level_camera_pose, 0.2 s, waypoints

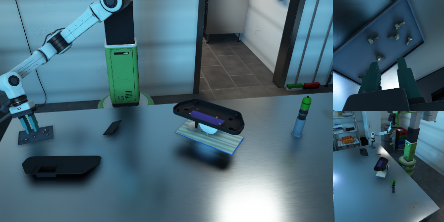R -589 800 1068, 30 91 -27, 95 -32 -3, 28. Base. Camera 844, 0 55 84, 100 0 0
R353700517530591473595468497028 B500500500

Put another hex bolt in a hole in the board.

R353699517539585464592466520028
